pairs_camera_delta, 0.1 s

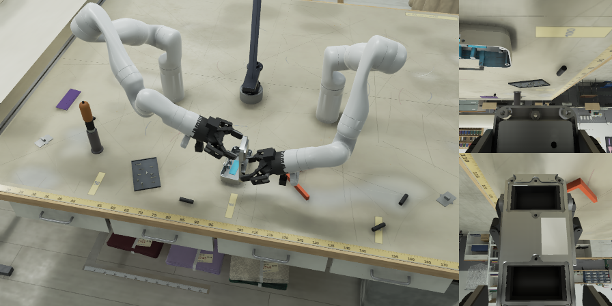R 21 -23 1524, 89 42 16, 21 -71 67, 85. L 58 52 1593, -88 17 45, -21 71 -67, 74. Camera 1328, -1 -69 -72

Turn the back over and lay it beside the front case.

R: position x=+10 y=+5 z=+2 rotation rx=-0.1 ry=+0.0 rz=+0.1 | L: position x=+0 y=+0 z=+0 grip=-14
